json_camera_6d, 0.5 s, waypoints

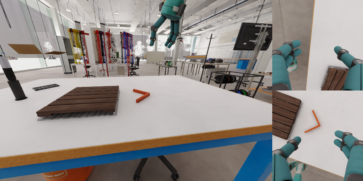R 111 -213 406, -21 72 66, 87 -18 47, 80, tips 0 -49 146, 12 48 146, -12 48 147. L -576 6 164, 0 94 34, -23 -33 91, 79, tips 0 49 145, 12 -48 147, -12 -48 146. Base. Head -30 20. Camera 231, 0 -94 -34
{"right": {"position": [0.111, -0.213, 0.406], "rotation": [-0.456, -0.666, 0.590, 0.865, -0.176, 0.470], "gripper": 0.080, "thumb": [0.000, -0.049, 0.146], "index": [0.012, 0.048, 0.146], "middle": [-0.012, 0.048, 0.147]}, "left": {"position": [-0.576, 0.006, 0.164], "rotation": [-0.973, 0.078, -0.218, -0.231, -0.333, 0.914], "gripper": 0.079, "thumb": [0.000, 0.049, 0.145], "index": [0.012, -0.048, 0.147], "middle": [-0.012, -0.048, 0.146]}, "base": [0.000, 0.000, 0.000], "head": [-0.524, 0.348]}

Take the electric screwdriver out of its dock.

{"right": {"position": [0.110, -0.213, 0.406], "rotation": [-0.456, -0.665, 0.591, 0.865, -0.176, 0.469], "gripper": 0.080, "thumb": [0.000, -0.049, 0.146], "index": [0.012, 0.048, 0.146], "middle": [-0.012, 0.048, 0.147]}, "left": {"position": [-0.576, 0.007, 0.164], "rotation": [-0.973, 0.079, -0.218, -0.232, -0.333, 0.914], "gripper": 0.080, "thumb": [0.000, 0.049, 0.145], "index": [0.012, -0.048, 0.147], "middle": [-0.012, -0.048, 0.146]}, "base": [0.036, 0.037, -0.011], "head": [-0.523, 0.349]}
